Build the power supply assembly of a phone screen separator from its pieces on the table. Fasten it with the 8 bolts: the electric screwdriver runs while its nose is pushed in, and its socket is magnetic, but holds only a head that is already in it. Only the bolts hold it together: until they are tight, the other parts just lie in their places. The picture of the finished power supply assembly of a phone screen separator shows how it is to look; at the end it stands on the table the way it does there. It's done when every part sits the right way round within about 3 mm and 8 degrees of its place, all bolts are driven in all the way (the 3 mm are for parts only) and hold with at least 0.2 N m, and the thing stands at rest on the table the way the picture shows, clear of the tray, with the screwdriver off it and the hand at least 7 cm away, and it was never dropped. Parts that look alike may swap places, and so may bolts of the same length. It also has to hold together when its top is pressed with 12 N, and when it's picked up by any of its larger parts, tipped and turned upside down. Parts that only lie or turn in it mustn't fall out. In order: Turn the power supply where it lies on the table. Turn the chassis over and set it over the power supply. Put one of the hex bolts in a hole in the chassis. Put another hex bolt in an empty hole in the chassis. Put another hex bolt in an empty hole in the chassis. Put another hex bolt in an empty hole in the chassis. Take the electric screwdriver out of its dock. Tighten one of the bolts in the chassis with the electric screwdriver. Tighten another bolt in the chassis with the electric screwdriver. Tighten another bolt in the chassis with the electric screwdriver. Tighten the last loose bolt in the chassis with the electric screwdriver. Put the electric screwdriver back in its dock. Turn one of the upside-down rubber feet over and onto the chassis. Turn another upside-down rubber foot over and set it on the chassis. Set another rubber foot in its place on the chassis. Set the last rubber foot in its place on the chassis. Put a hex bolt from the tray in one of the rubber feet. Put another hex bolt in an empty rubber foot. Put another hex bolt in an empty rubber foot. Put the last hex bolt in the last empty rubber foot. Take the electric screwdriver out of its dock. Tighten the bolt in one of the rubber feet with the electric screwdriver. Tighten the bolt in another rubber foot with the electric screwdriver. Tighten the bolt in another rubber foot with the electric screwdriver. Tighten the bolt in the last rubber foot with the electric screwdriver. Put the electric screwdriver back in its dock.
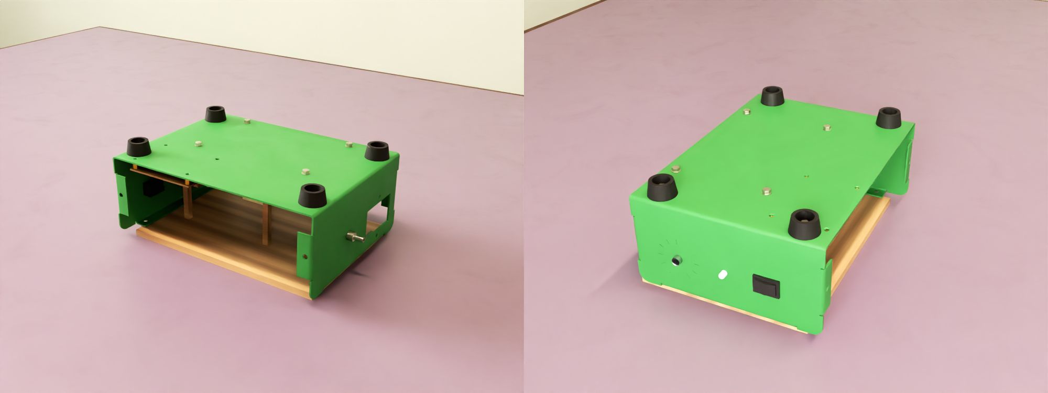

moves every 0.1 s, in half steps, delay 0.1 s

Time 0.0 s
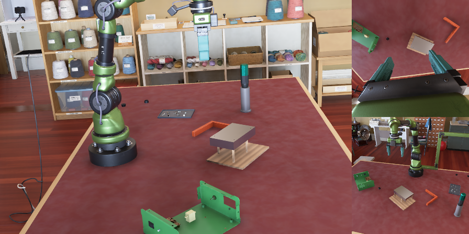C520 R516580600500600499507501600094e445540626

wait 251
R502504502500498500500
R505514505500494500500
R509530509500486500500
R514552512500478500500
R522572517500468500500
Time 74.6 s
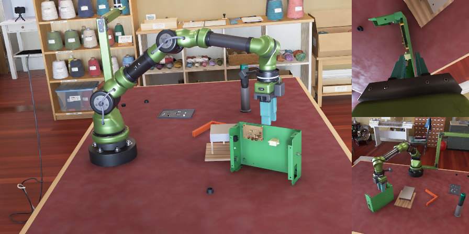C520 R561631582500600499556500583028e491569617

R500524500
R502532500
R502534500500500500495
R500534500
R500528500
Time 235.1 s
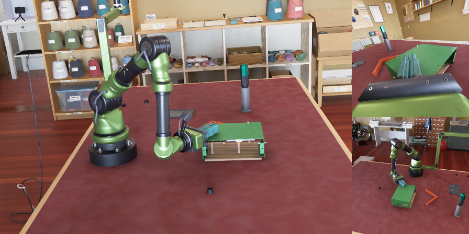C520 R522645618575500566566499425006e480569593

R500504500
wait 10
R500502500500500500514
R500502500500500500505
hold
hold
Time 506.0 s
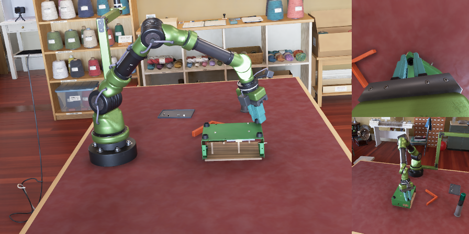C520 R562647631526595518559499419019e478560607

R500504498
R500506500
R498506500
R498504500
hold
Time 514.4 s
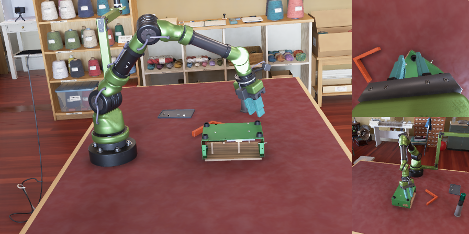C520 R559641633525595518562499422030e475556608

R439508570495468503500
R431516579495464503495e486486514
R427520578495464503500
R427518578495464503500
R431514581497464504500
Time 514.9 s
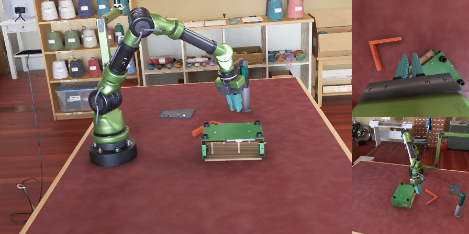C520 R544642650519596520580497440013e469551613

R433512581497464504497
R431512579499464504507
R432514577500464502500e504500513
R434516577500464502500
R433516579500464502500
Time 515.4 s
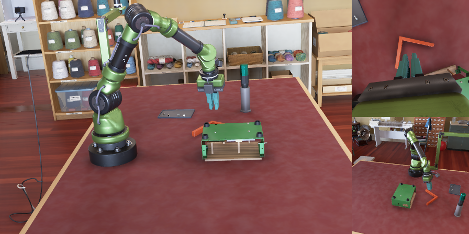C520 R524646673508597522596498473010e468549618

R429516578502464502500
R427514578502464502500
R429514578504464503500
R431514579504462501500e526514528
R431514579504464501500
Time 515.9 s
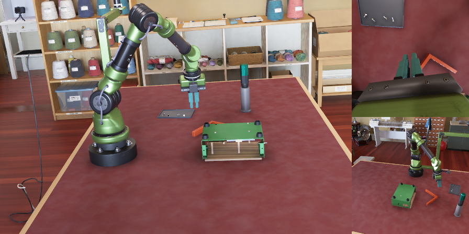C520 R507650692500597524600500503010e472550626

R432516577504464501500
R436516575506466501500
R439518572506466501500
R449518559504472503500
R461520545504480501500e523524532
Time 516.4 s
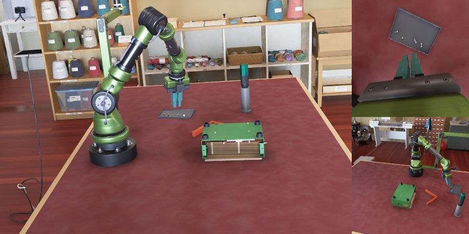C520 R487655714490596526592499538010e478555637

R478516527504488501500
R490512513
hold
R500502500500500500500
hold
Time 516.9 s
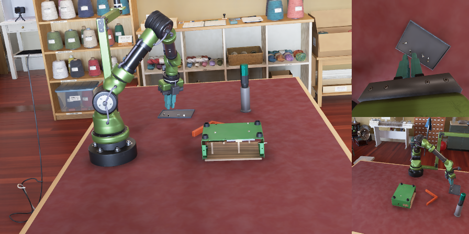C520 R481659720486595527588499548010e482559642

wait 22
R500500502
R497504506
R494510513
R490516523
R488522526
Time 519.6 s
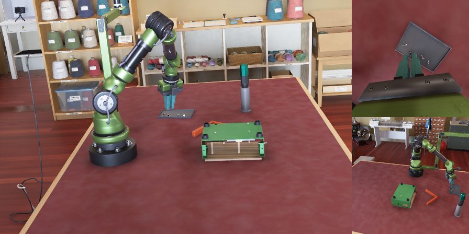C520 R481660722486595527588499548010e482560643

R486526524
R489528519
R494526511
R497522506
R500516502
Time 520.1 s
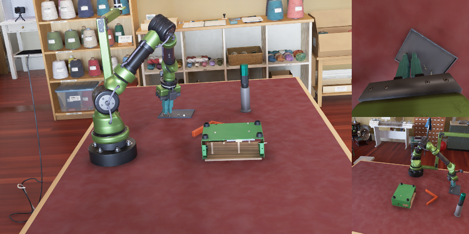C520 R478666727486595527588499548010e484563651

R500512502
R500508500
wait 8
R500502498500500500489
hold
hold
hold
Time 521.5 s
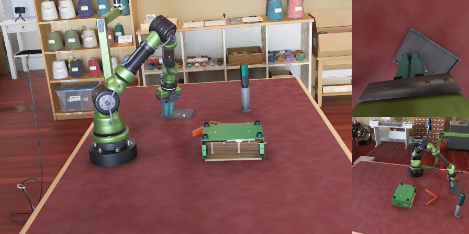C520 R478669728486595527588499548010e484564652

hold
hold
R500502500
hold
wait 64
R500494500
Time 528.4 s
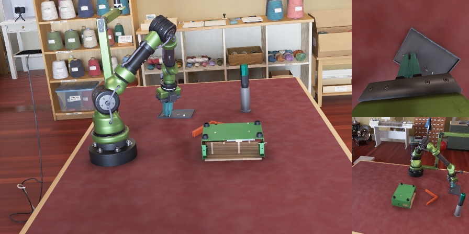C520 R478669727486595527588499548005e484564652

R500484500
R500466498498498500500
R501456494496496499500
R504456484488486498500e492488485
R506462475482476499500
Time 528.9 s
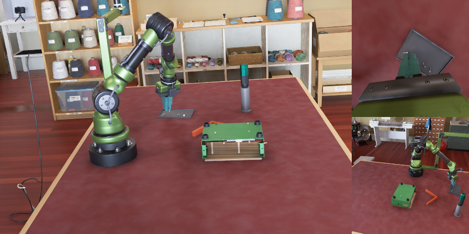C520 R478661726486596524587500550005e482561650

R510474461474466500500
R513486451470458499500
R516492448467452501500
R516490446467450501500
R517488444469450503500
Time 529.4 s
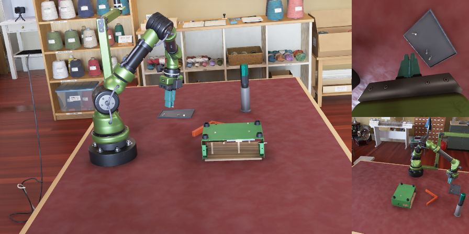C520 R482656715484598494564515576005e482561650

R519488444469450505500
R519490444470450510500
R519490442470450512500e504508515
R517488442472450512500
R519486442474450514500
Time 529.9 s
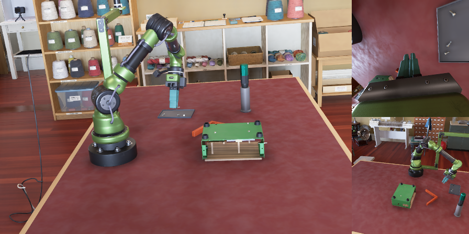C520 R486653700488591461523541588005e482563655

R521486442473450516500
R521486442473452518500
R521484442473452520500
R521484442472452522500
R521484442472454524500
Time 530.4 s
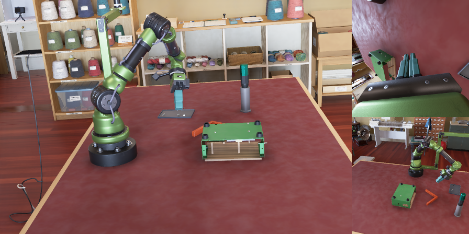C520 R491650686497579439481560578005e480562657

R521484442472456526500
R521484444470456526500
R523484445470458526500e493496503
R524484447469458528500
R524484447467460527500
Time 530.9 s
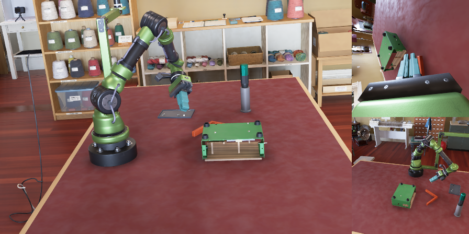C520 R498645669512558420437567540005e477560658

R524484449466460527500
R524486449464462527500
R522484451462464527500
R524480451462466527500
R524480451460466524500
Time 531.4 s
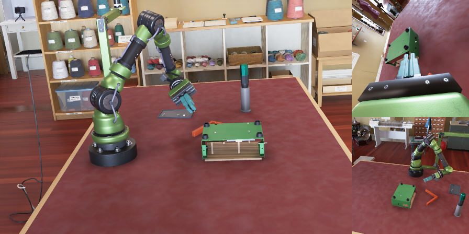C520 R504641655530535411416553492005e474559660

R521484453458468522500
R521484457456468522500
R520484459456470522500
R522484461455472519500e502510514
R522488463455472517500
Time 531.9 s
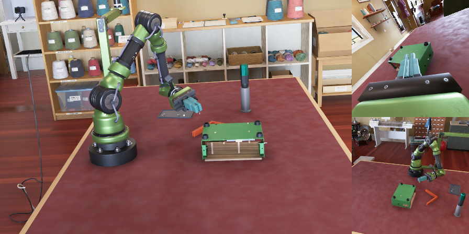C520 R511636643552508415416524451005e472559664

R519496467461476514500
R517506470470482510500
R514518476481490505500
R511524483490496502500
R508522489
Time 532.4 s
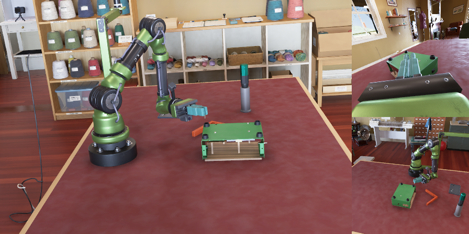C520 R515637636565491424424501435005e475565669

R505514495
R502508498
hold
hold
hold
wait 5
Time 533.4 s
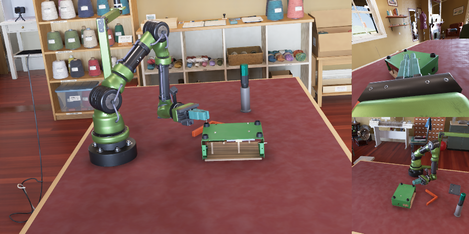C520 R516640634565490425424499435005e478569670

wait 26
R500502500
R500506500
R500508500
R500508500
R500508498
R498506498
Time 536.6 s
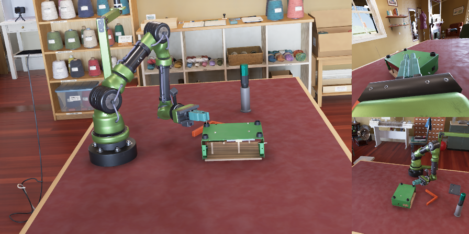C520 R516642634565490425424499435005e478570671

R498504500
R500504502
hold
hold
R500502500
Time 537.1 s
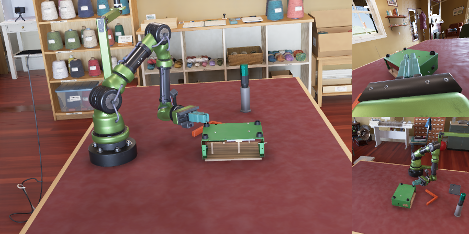C520 R516643634565490425424499435005e479571671

hold
R502504500
hold
hold
R500502500
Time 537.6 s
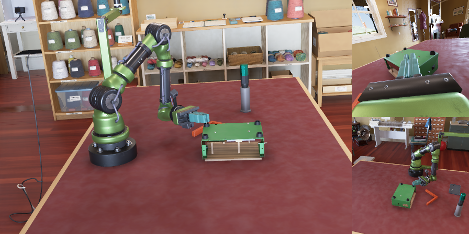C520 R516643634565490425424499435004e479571671

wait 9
R500502500
R500502500500498500515
R500500500500498500506
hold
hold
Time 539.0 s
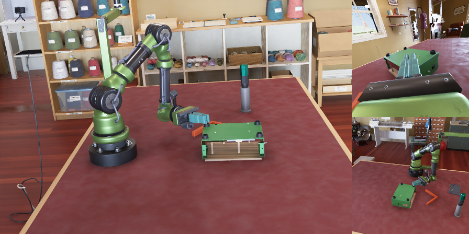C520 R516643634566490425425499434004e479571672

hold
hold
hold
hold
hold
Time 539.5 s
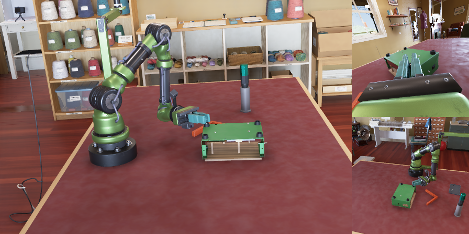C520 R516643634566490425425499434010e479571672

hold
hold
hold
hold
hold
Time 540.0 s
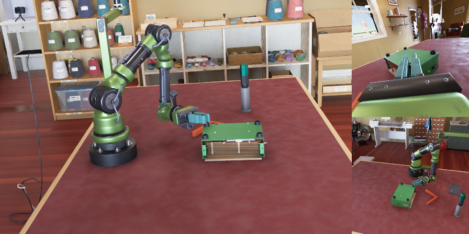C520 R516643634566490425425499434010e479571672

hold
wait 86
R498496500
R498490502
R495480507
R489472517501500504500
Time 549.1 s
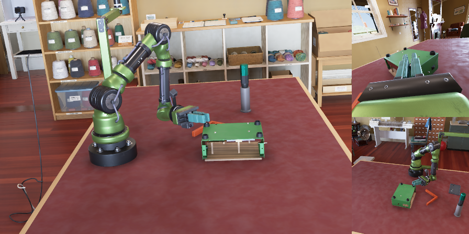C520 R516642634566490425425499434010e479570671

R481470531502500512500
R475472547504500525500e456446473
R470478562506500537500
R469486570509498546500
R468496576510494552500
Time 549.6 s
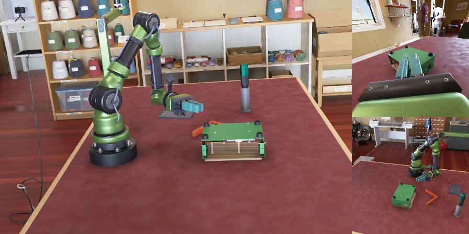C520 R511636642567501425426491434010e468558666

R468504580512492554500
R465508584512488556500
R465510584512486554500
R463514583514484553500
R463516583514480553500
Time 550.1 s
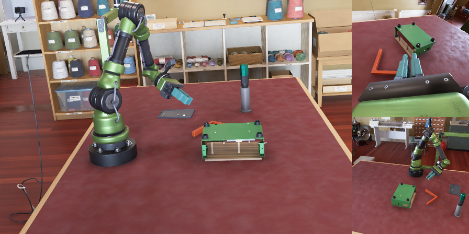C520 R501636666561543434445462425010e458549658

R463518585516478551500e504496486
R462522587517476549500
R462528587517474549500
R462530587519472547500
R463532585522470544500
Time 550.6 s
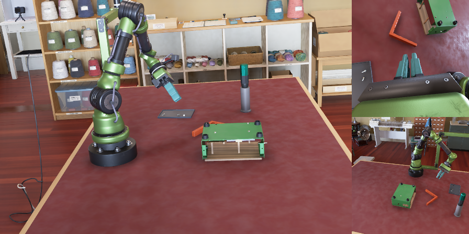C520 R491641689545576453483456412010e459549655

R460532587524468542500
R458534589524466540500
R458538589527466538500
R458540587527466536500
R461540581527468533500
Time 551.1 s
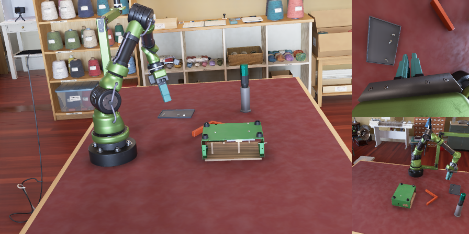C520 R481649710524595478520473406010e468553657

R468540566523474524500e549540510
R477536545518482517500
R488528524511490510500
R497518510
hold
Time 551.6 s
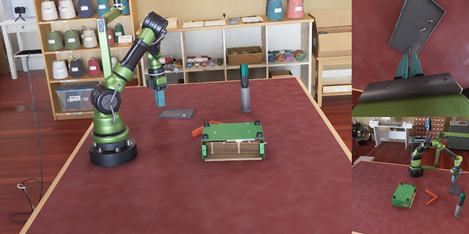C520 R472659728503600501546500411010e478562660

R500502500500500500500
hold
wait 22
R504502503
R510506503
R515514506500498500500
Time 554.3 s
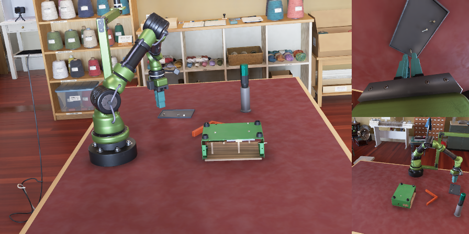C520 R472660728503600502546500411010e479563660

R519522507
R519526507500498500500
R517526507500498500500
R509526505
R504522503
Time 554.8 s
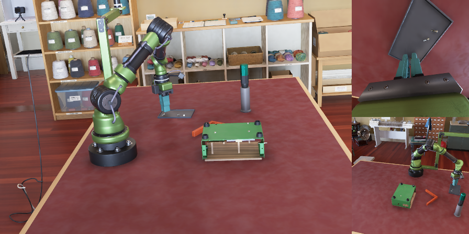C520 R477666730503600501548500412010e481567663

R502516500
R502512500
R502508500
R502506500
hold
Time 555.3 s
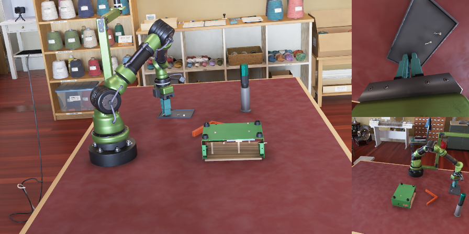C520 R477670730503600502548500412010e483569664

hold
hold
hold
hold
hold
hold
R500502500500500500489
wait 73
R500500500
R500492500
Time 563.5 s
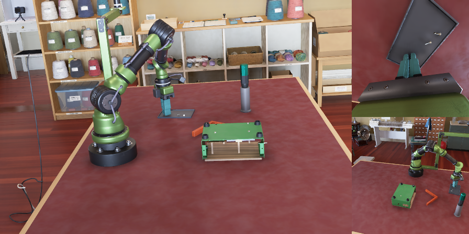C520 R477670730503600502548500412006e483569665

R500482500
R503466496
R510456489499502496500
R526458476495508491500
R542466462492512487500
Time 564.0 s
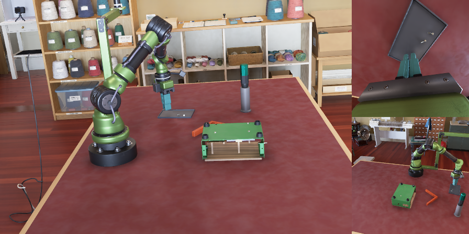C520 R479662729505600501547499412006e481566662

R561480447489518482500
R573492432487522478500
R578496425488524474500
R581496421486524472500
R581494421486522470500
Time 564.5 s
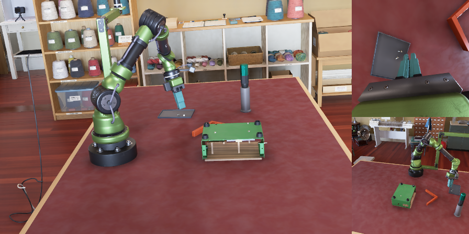C520 R497658712523597489528483406006e476558656

R579492419488522470500
R575488418491522468500
R573486416491522468500e492490485
R572482416491522466500
R572480416493522467500
